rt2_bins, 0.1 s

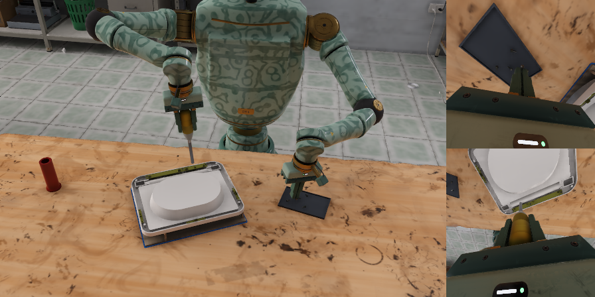R 446 -159 232, 0 8 -100, 27 -96 -7, 33. L 492 183 38, -3 -10 -99, 38 -92 8, 2. Base. Camera 1470 75 937, -79 -10 -60, -12 99 0

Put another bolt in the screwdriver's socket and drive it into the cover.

0 135 143 132 136 128 127 255 128 127 129 125 132 149 255 128 128 128
